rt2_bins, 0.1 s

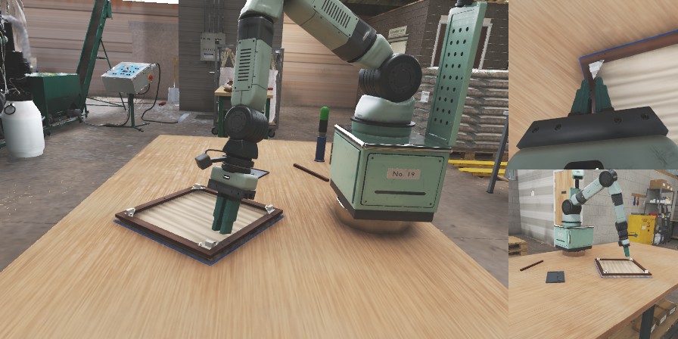R 403 197 58, 19 22 -96, 77 -64 0, 13. Camera 373 879 396, -4 -96 -29, -100 3 5

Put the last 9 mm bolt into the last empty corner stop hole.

0 128 125 131 127 129 133 220
